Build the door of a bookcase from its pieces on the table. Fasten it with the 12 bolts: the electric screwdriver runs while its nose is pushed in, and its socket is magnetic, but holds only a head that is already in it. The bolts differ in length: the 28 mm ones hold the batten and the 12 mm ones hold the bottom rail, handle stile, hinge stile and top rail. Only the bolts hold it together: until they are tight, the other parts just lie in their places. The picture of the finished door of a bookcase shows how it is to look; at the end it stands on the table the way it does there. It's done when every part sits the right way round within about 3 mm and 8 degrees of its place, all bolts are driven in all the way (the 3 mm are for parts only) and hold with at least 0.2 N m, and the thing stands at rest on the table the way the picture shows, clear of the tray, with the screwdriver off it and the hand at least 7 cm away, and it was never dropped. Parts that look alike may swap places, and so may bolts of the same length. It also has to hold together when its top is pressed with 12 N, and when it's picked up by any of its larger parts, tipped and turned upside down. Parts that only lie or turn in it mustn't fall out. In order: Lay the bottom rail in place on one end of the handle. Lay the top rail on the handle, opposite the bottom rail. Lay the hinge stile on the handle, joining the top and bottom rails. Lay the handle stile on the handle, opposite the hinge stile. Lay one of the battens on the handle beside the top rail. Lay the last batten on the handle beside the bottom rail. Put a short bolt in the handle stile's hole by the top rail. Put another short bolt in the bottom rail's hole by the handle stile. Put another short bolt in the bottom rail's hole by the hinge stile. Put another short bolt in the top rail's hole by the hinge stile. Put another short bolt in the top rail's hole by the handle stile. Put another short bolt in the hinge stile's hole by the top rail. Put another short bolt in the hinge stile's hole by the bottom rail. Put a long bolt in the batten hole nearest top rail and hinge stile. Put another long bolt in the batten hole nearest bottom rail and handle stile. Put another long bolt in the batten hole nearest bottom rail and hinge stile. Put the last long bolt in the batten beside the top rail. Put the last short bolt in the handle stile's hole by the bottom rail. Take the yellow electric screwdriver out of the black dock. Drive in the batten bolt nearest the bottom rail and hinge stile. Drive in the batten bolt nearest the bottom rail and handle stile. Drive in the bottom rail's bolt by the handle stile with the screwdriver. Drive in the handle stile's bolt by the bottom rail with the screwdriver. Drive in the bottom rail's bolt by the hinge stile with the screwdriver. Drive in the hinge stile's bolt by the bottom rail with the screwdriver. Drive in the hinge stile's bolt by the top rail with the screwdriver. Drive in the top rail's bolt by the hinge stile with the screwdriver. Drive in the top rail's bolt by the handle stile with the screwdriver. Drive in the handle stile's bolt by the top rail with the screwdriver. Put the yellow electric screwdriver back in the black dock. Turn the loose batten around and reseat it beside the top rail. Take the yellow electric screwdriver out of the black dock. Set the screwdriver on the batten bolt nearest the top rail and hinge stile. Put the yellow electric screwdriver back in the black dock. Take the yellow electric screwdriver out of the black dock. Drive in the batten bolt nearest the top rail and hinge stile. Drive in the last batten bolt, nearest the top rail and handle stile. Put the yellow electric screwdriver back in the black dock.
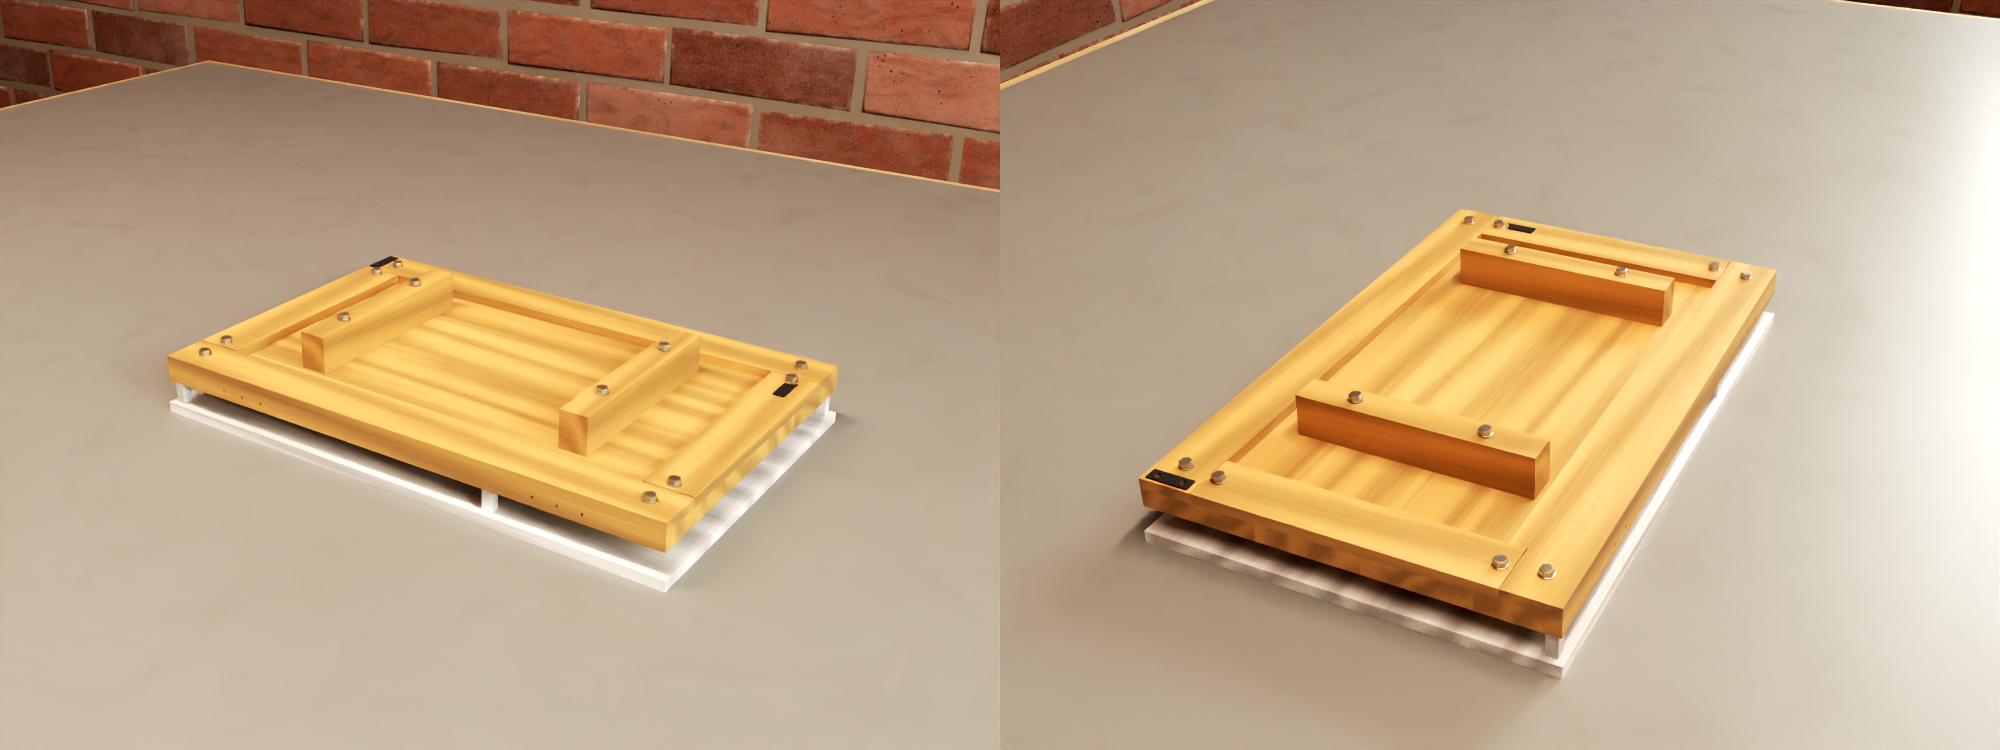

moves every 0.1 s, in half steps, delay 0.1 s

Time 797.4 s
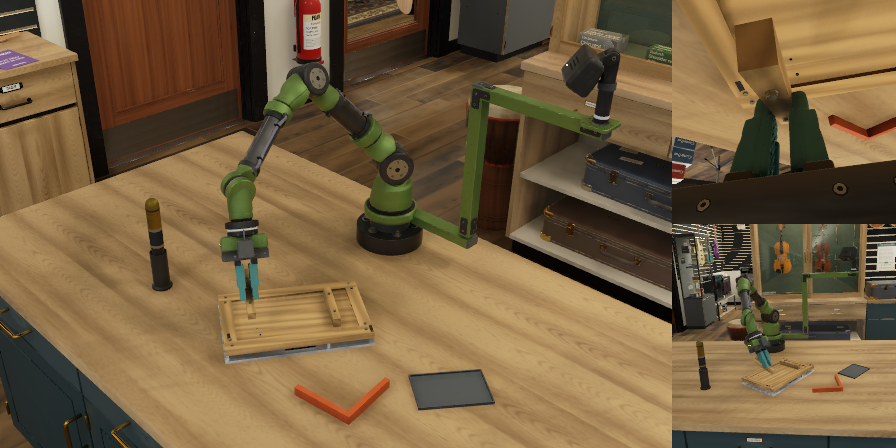C530 R457741584511587452598500521015e486654670

R479514494466500493500
R483512495473502493500
R484510496478502496500
R491506496486500497500
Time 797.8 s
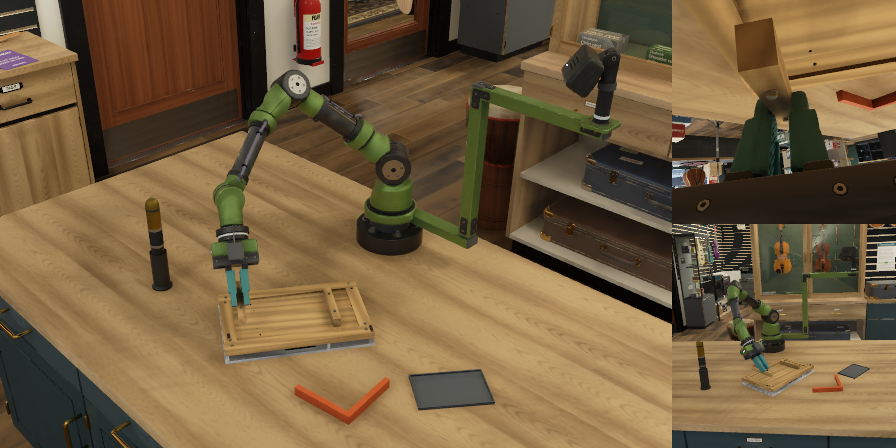C530 R453744583514574434598500520015e475662681

hold
R500502500500500500500
hold
hold
